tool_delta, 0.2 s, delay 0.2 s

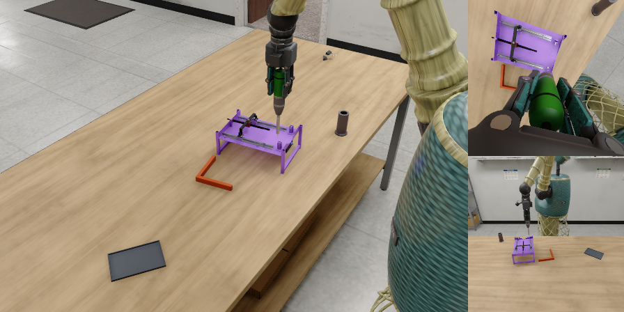R 122 643 1180, 0 100 1, 89 1 -46, 35. Base. Camera 946, -2 61 79, 100 3 0

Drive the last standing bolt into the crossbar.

R517451462501501500491
